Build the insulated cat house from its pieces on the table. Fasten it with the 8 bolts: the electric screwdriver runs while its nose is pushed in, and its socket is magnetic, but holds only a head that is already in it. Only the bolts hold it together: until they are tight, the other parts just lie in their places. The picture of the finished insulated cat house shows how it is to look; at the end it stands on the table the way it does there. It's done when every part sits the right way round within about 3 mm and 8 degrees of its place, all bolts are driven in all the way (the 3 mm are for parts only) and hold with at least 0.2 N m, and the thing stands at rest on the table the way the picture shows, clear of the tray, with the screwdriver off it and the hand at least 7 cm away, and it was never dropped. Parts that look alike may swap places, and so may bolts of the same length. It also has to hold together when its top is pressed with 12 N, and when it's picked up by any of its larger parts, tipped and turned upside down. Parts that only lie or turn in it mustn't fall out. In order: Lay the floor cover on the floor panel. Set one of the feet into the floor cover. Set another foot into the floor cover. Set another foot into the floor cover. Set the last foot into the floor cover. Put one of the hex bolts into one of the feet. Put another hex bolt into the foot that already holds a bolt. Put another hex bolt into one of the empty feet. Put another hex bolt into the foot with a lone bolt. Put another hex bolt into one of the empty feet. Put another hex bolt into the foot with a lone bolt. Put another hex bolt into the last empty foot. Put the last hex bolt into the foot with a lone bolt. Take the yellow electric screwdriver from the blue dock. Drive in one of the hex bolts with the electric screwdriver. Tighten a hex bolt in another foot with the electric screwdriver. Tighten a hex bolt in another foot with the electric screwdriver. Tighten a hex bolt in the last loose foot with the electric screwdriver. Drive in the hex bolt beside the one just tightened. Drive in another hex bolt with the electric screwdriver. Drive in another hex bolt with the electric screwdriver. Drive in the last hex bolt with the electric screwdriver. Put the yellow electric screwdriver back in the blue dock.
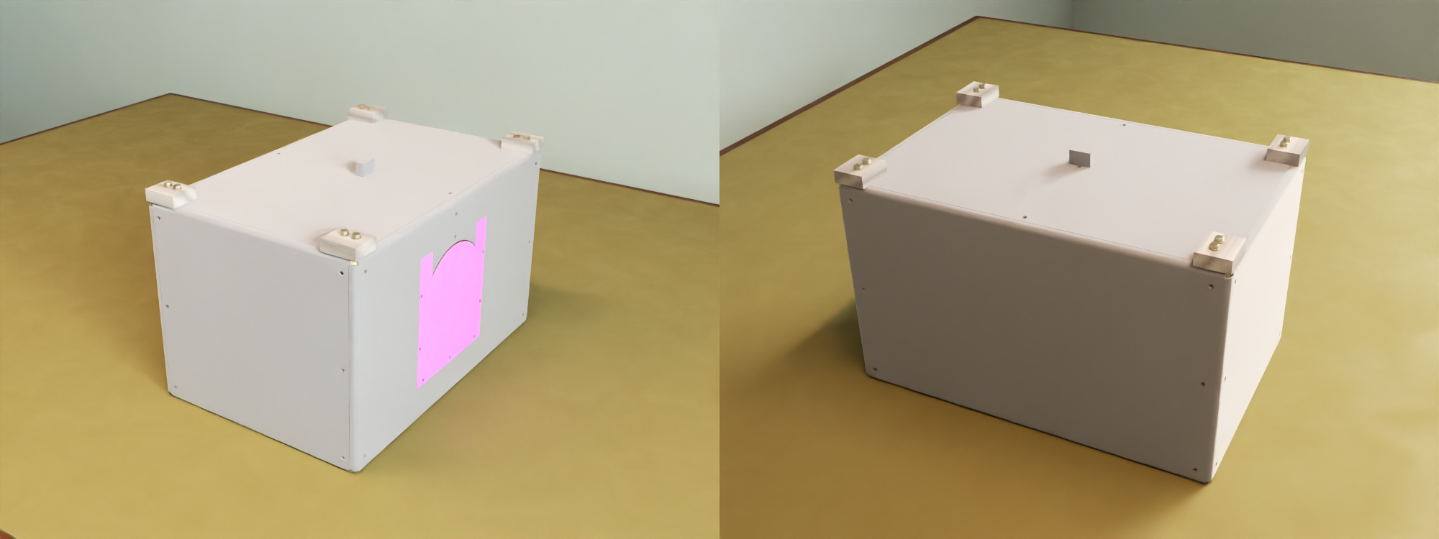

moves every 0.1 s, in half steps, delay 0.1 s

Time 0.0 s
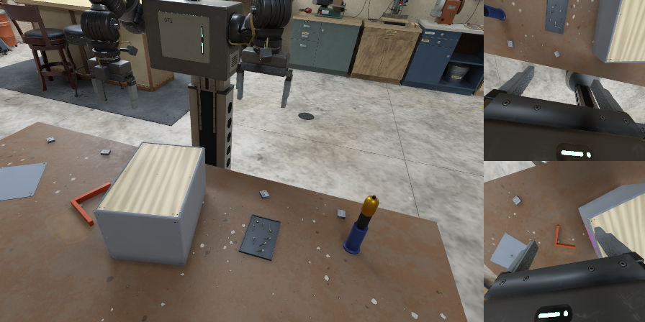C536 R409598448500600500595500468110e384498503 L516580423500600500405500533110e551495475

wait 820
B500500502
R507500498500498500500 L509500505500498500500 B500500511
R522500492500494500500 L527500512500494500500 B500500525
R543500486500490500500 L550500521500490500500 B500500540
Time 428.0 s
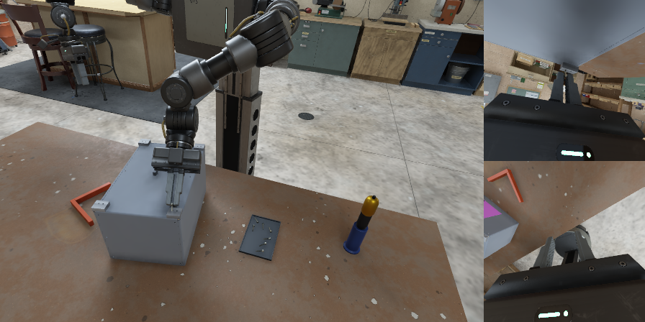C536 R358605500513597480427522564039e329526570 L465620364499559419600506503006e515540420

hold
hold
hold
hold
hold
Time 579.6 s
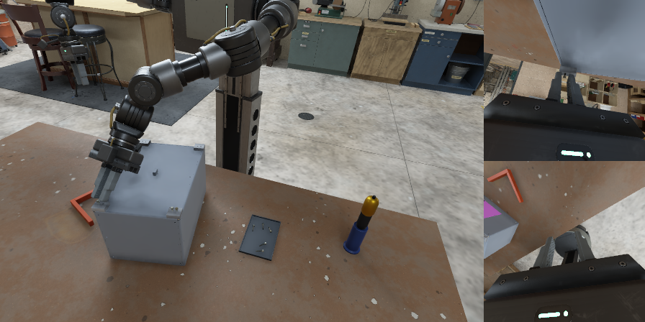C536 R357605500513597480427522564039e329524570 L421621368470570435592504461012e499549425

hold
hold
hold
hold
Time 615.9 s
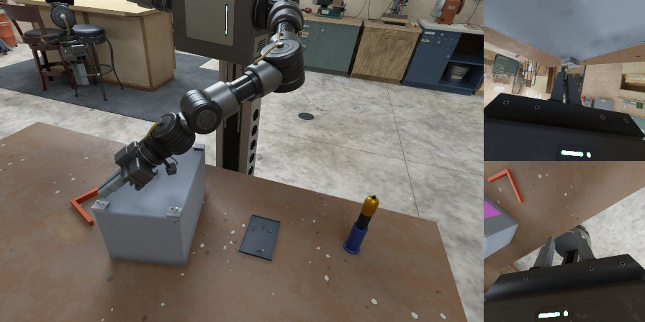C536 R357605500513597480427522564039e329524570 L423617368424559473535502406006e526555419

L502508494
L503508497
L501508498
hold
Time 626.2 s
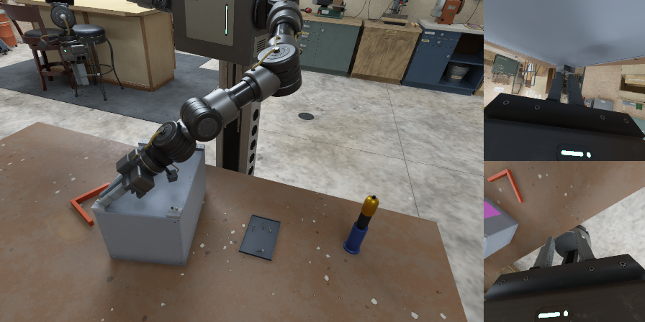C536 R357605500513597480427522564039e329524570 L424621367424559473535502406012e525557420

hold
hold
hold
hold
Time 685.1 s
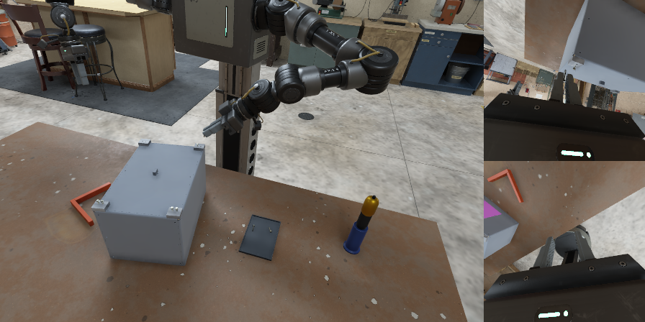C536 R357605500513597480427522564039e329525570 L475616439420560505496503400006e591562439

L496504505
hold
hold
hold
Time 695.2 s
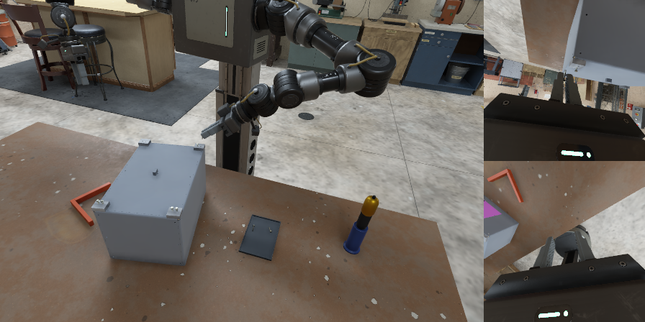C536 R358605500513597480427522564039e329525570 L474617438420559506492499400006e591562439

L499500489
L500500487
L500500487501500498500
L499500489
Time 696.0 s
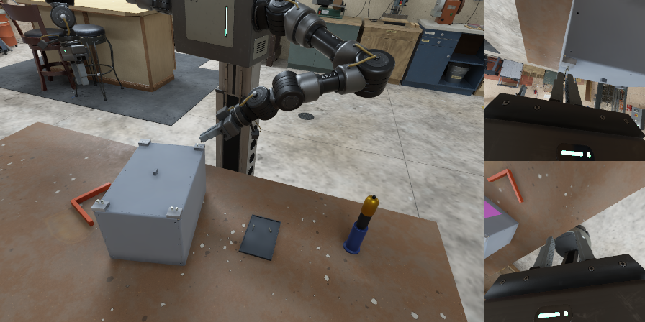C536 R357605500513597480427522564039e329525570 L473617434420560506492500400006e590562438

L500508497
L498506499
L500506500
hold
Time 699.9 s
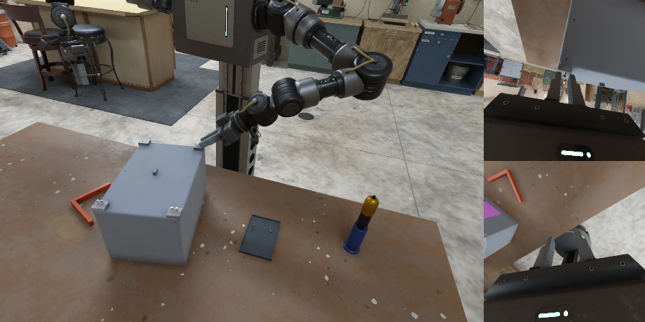C536 R357605500513597480427522564039e329525570 L473621433420559506492500400012e589564438

hold
hold
hold
hold
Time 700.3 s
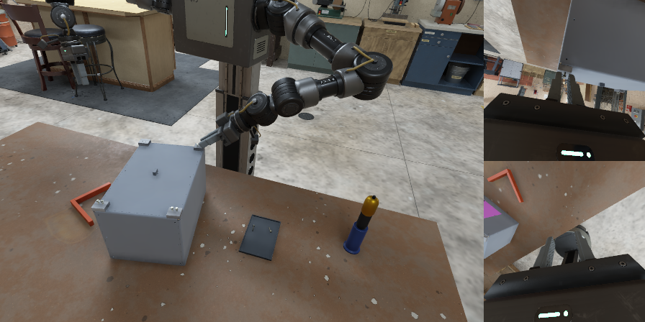C536 R357605500513597480427522564039e329525570 L473621433420559506492500400012e589564438

hold
hold
hold
hold
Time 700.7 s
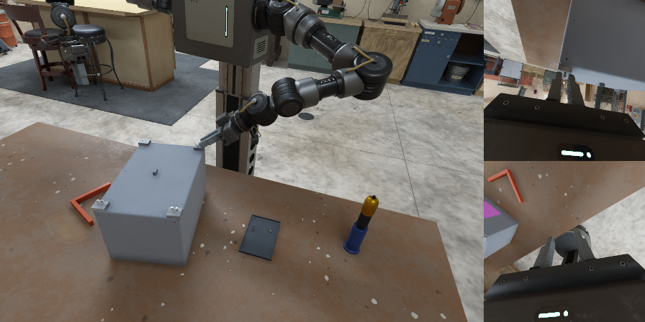C536 R357605500513597480427522564039e329525570 L473621433420559506492500400012e589564438

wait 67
L503496500
L507492501
L514486499
L525486495505498497500
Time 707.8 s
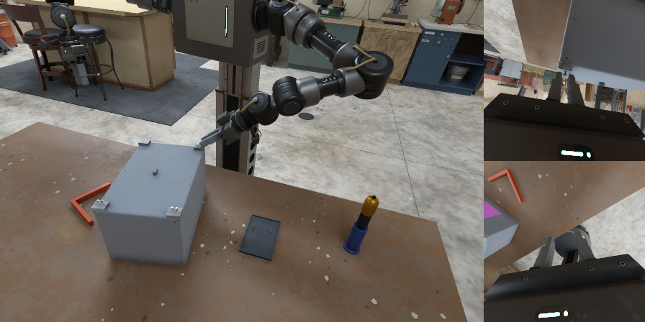C536 R357605500513597480427522564039e329525570 L475620433420559506492500400012e590563439

L537492487515492492500
L546504476526484485500
L555524465538476477500
L560542456548468470500
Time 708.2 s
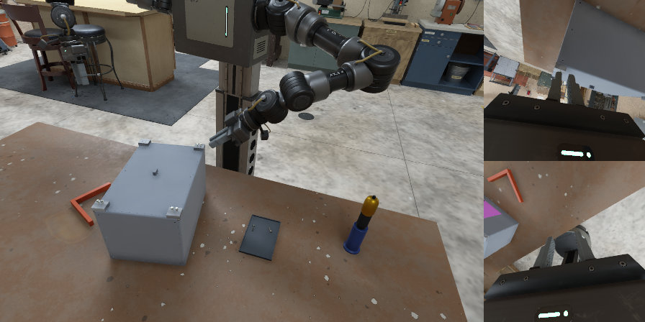C536 R358605500513597480427522564039e329525570 L484621428425566509503517402012e594559440

L563556449555460462500
L566564446556454458500
L566568446553450455500
L566570446552448453500e453504469
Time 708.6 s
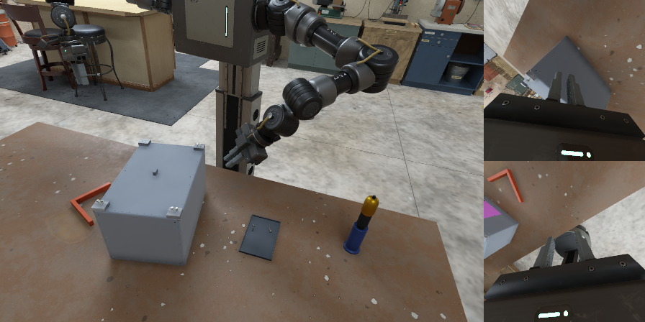C536 R357605500513597480427522564039e329525570 L497633417442579517541547422012e589559437

L566568446548446452500
L567568444544444451500
L569570445541444448500
L569570445536442447500
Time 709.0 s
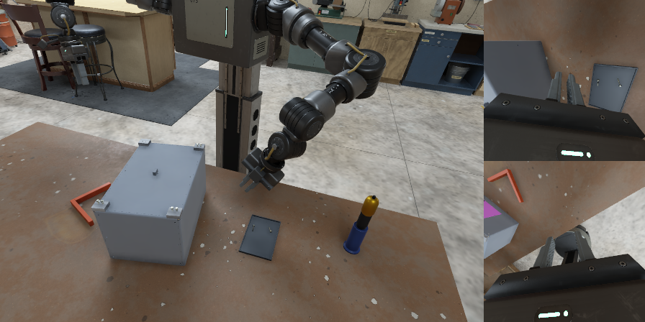C536 R357605500513597480427522564039e329525570 L511647406462589526581546463012e577562430

L568570447530442445500e393516463
L564568452528444445500e376510464
L554556457520452451500
L545546462513462459500e368524484
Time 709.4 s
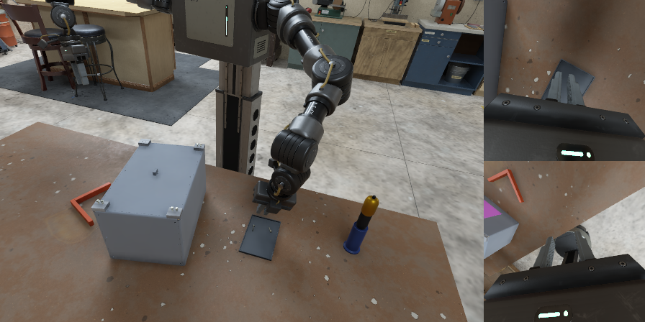C536 R358605500513597481427522564039e329525570 L525661396483592535599516507012e553565423

L531530472507474472500
L519516477503484481500e419522503
L510510491
L504504495
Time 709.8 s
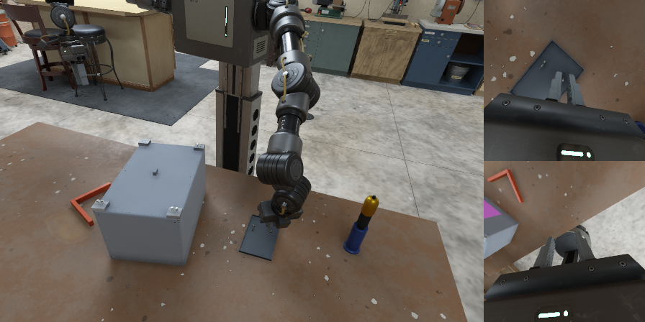C536 R357605500513597480427522564039e329525570 L529665392491592537598501521012e536570422

hold
hold
L498500499498500499500
hold
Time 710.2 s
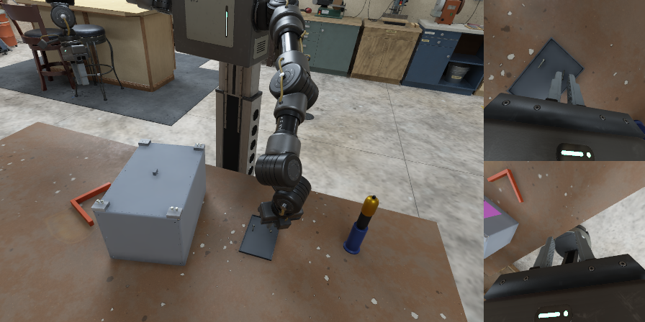C536 R357605500513597480427522564039e329525570 L529665392492593536598500521012e536570422

hold
hold
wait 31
L500502500
L500506500
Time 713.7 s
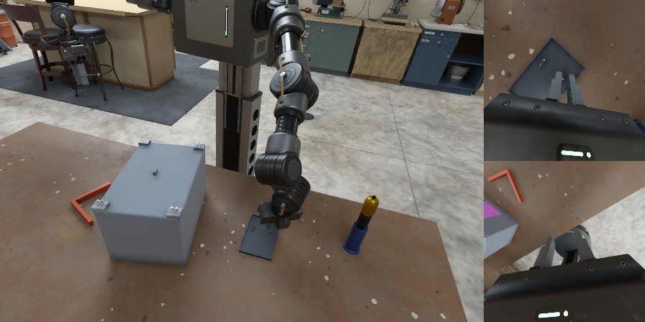C536 R357605500513597480427522564039e329525570 L529665392492593536598500521012e536570422

L500508500
L498510499
L498510499
L499512502
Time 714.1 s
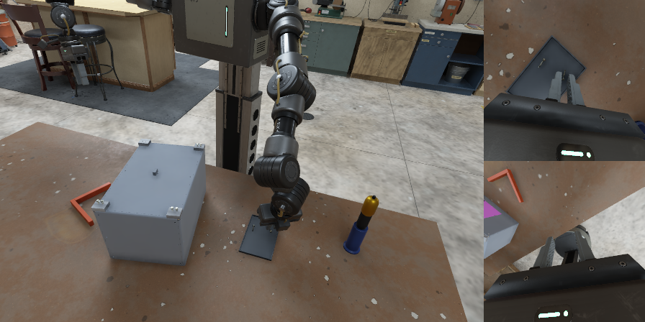C536 R357605500513597480427522564039e329525570 L529667392492593536598500521012e534571423

L500512500
L502512501
L500510500
L500510500
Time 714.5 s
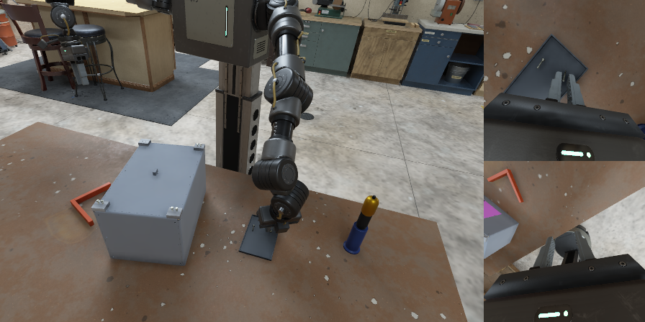C536 R357605500513597480427522564039e329525570 L529670392492593536598500521012e533574424

L500508500
L500506500
L500506500
hold
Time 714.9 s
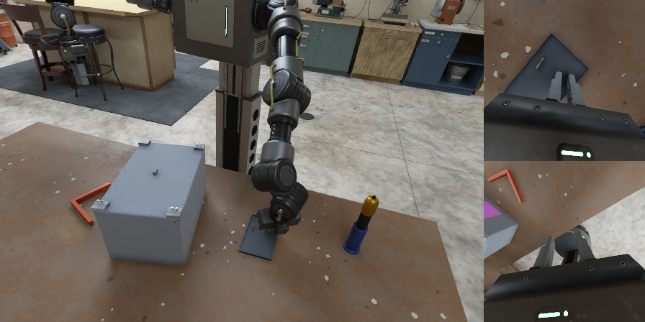C536 R357605500513597480427522564039e329525570 L529671392492593536598500521012e532575424

L500500500
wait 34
L500500500500500500488
L502500501
hold
hold
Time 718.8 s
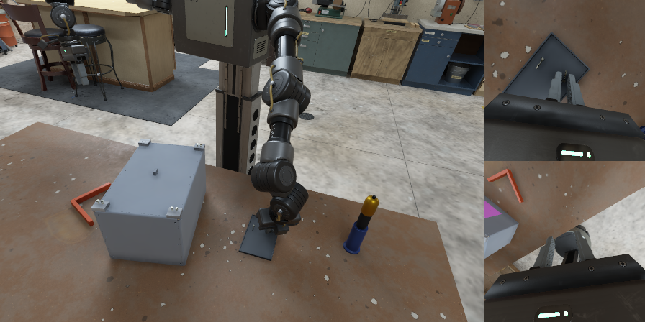C536 R357605500513597480427522564039e329525570 L529671392492593536598500521006e532575424

hold
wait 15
L500496500
L500490500
L496480502500504503500
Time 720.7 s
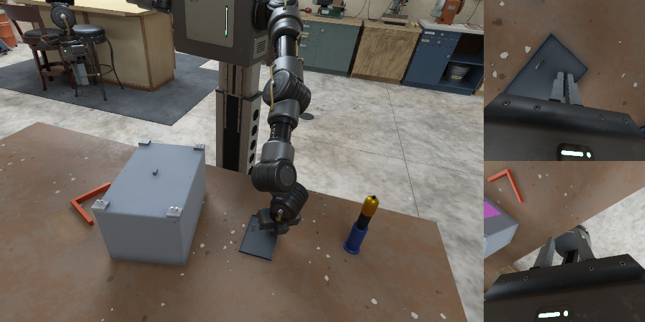C536 R357605500513597480427522564039e329525570 L529671392492593536598500521006e533574424

L491466505501508506500
L480450509501514511500e554444482
L467436517500522518500
L457426524498528527500
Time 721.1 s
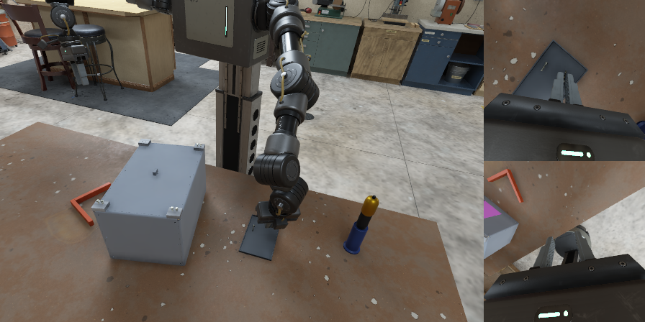C536 R357605500513597480427522564039e329525570 L526663393490592537599506514006e543564421

L447420529496534533500
L439420533496540536500
L435420534495542537500
L435422534495540537500
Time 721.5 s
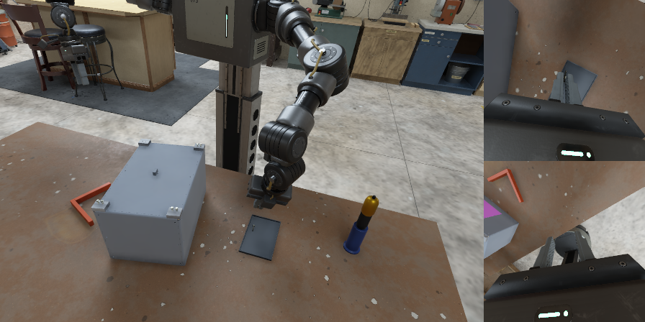C536 R358605500513597480427522564039e329525570 L515647399478590538595528488006e557553421

L436422533494540539500e533460504
L438422534491540539500
L438422537489538538500
L438422537488536539500
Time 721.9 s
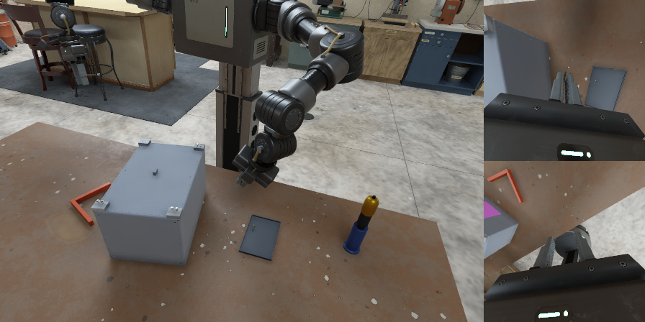C536 R357605500513597480427522564039e329525570 L502631406466585540577549460006e564545422

L437422536486536538500
L435424534485538540500
L435428534484536538500
L434436536482534540500
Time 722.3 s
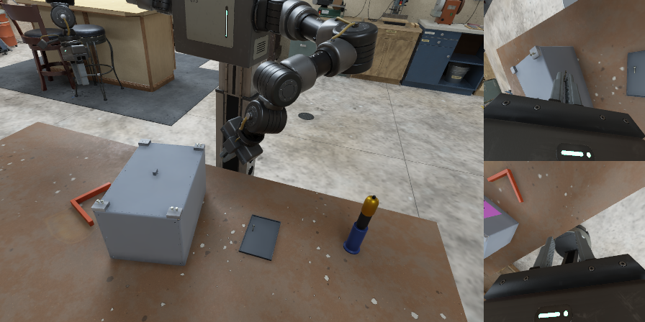C536 R357605500513597480427522564039e329525570 L488615413455579542548561437006e567542423

L430450538481534539500
L425472539480532540500
L419494542478532539500
L414510543477530540500
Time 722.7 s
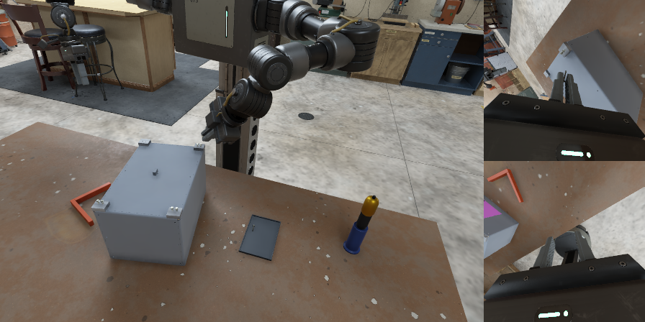C536 R358605500513597480427522564039e329525570 L473606421444571543514559420006e566544423

L412520546475528539500
L412524546474526541500
L412526546474526541500
L412526546472526539500
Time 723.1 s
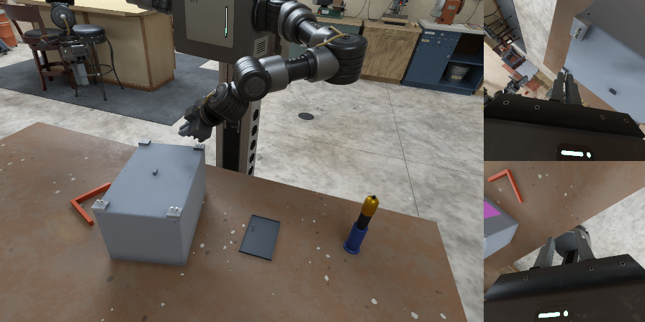C536 R357605500513597480427522564039e329525570 L455610430434562543481542411006e559553421

L412526546471524538500
L416524545472520537500
L428522539476516532500
L446518530480512525500
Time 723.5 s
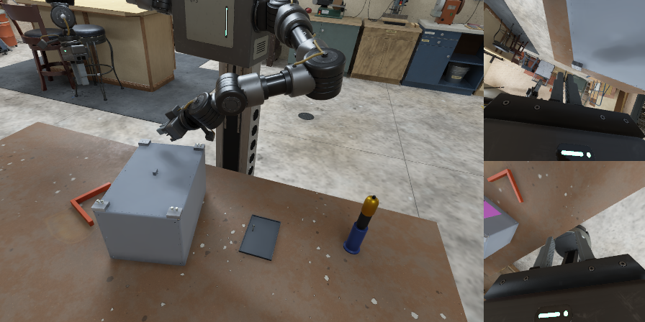C536 R357605500513597480427522564039e329525570 L438614440427552544458516411006e548562421

L465514520486508517500
L478508511491504511500
hold
hold
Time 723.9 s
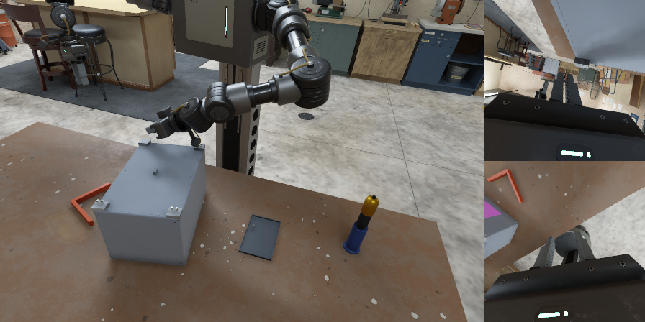C536 R357605500513597480427522564039e329525570 L431617443423547543452503412006e545565421

hold
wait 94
L498500499
L495502496
L495502493
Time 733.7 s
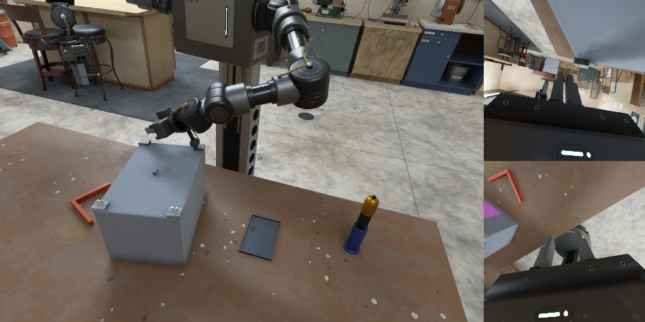C536 R357605500513597480427522564039e329525570 L430617443423547543452503412006e544565421

L495502491
L495502491
L495502491
L495502491
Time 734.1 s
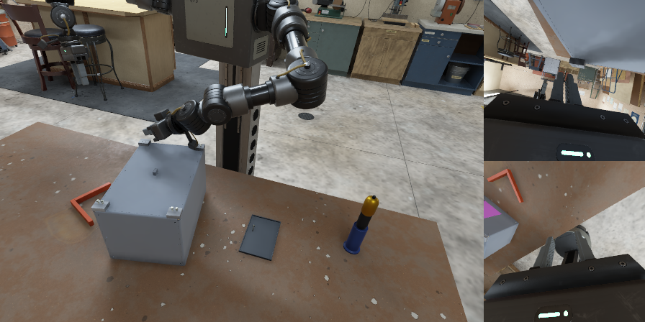C536 R357605500513597480427522564039e329525570 L429617441423547543452503412006e543565421

L495502491
L495502491
L495502491503500500500
L495502491
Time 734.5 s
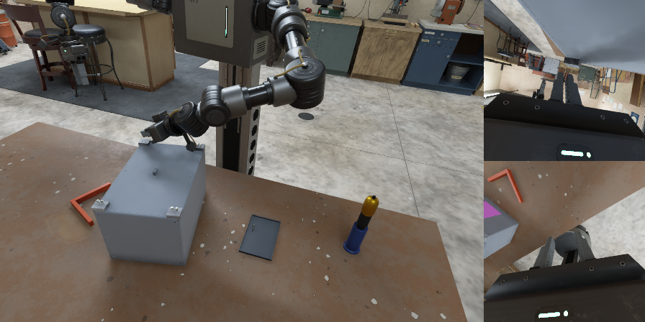C536 R357605500513597480427522564039e329525570 L428618439423547544452504412006e541565421

L496504492
L496502492
L496504492
L497504495
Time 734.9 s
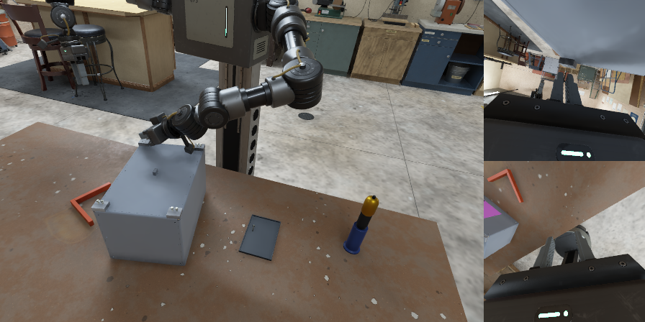C536 R357605500513597480427522564039e329525570 L427618437423547544452504412006e540565421

L497506497
L498504499
L500504500
hold
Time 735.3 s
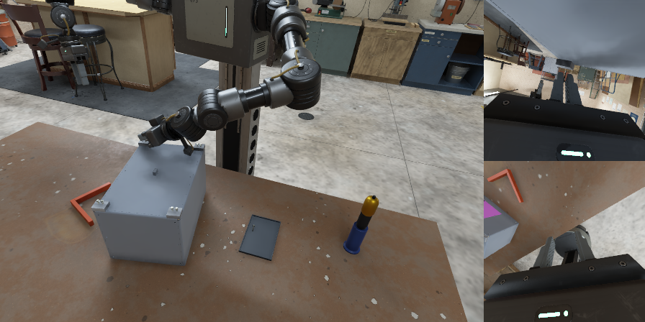C536 R357605500513597480427522564039e329525570 L427619437423547544452504412006e540566421

L500504500
hold
L500504500
hold
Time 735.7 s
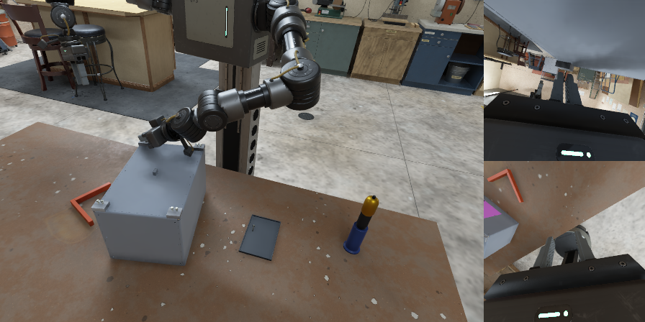C536 R357605500513597480427522564039e329525570 L427620437423547544452504412006e539566421

L500504500
L500504500
L500504500
hold
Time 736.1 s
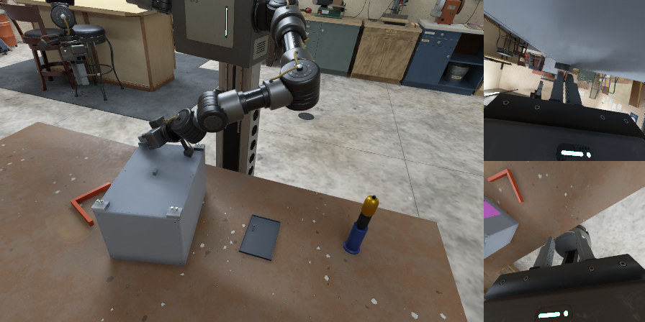C536 R357605500513597480427522564039e329525570 L427621437423547544452504412006e539567422

L500502500
hold
hold
hold
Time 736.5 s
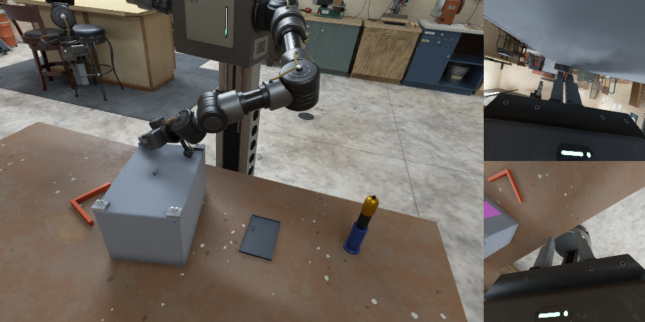C536 R357605500513597480427522564039e329525570 L426621437423547544452504412006e539567422

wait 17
L502500501500500500515
L502500501500500500506
hold
L500500500
hold
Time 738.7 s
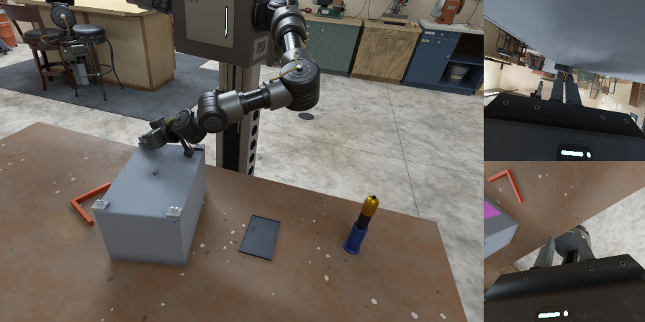C536 R357605500513597480427522564039e329525570 L427621437423547544452504412006e539567422

hold
hold
hold
hold
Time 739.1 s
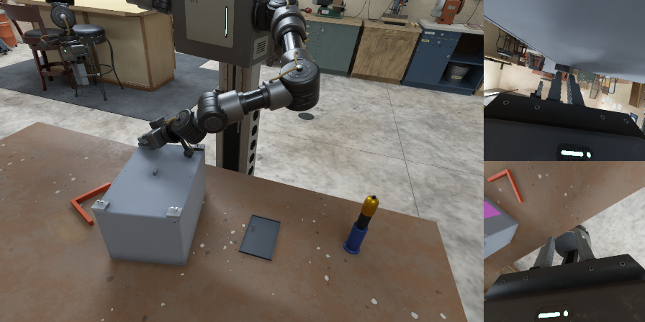C536 R357605500513597480427522564039e329525570 L427621437423547544452504412012e539567422

hold
hold
hold
hold
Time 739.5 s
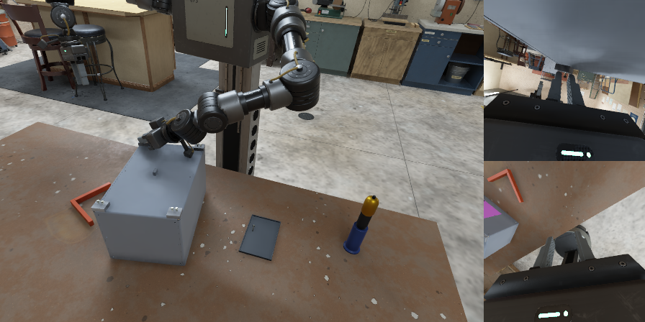C536 R357605500513597480427522564039e329525570 L427621437423547544452504412012e539567422

hold
hold
hold
hold
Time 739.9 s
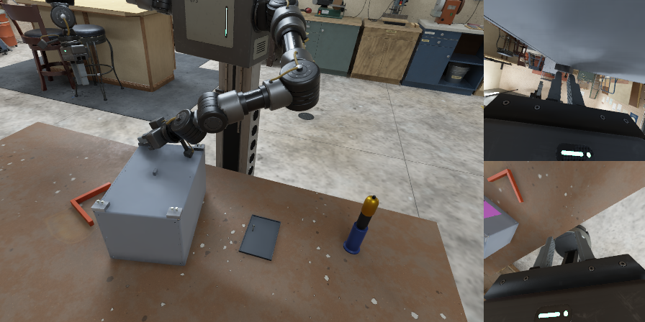C536 R357605500513597480427522564039e329525570 L427621437423547544452504412012e539567422

hold
hold
hold
hold
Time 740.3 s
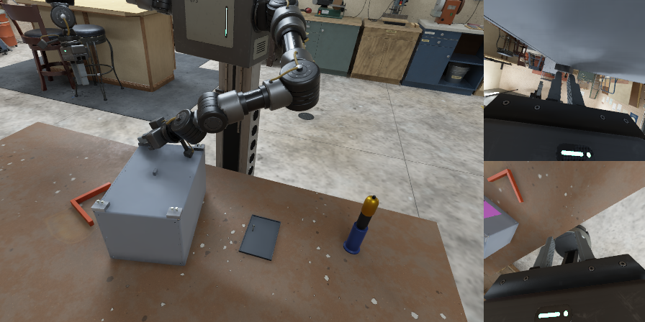C536 R357605500513597480427522564039e329525570 L427621437423547544452504412012e539567422

hold
hold
hold
hold
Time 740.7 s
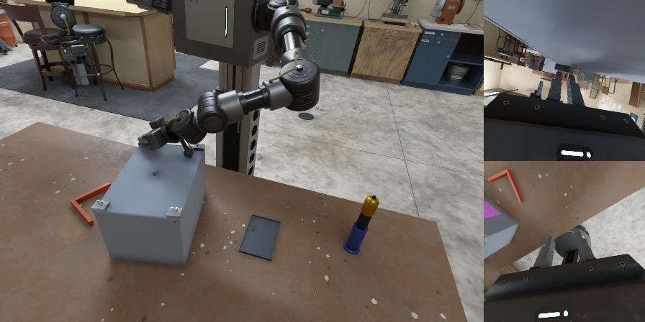C536 R357605500513597480427522564039e329525570 L427621437423547544452504412012e539567422

hold
hold
hold
hold
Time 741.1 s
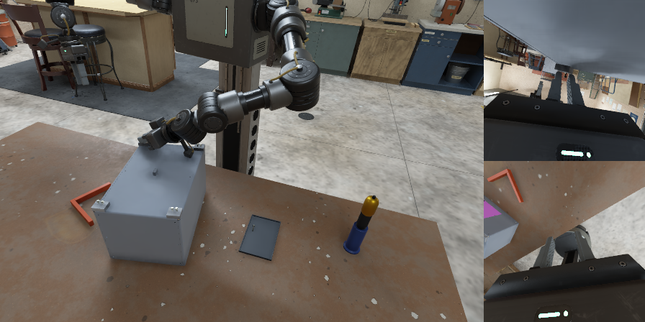C536 R357605500513597480427522564039e329525570 L427621437423547544452504412012e539567422

hold
hold
hold
hold
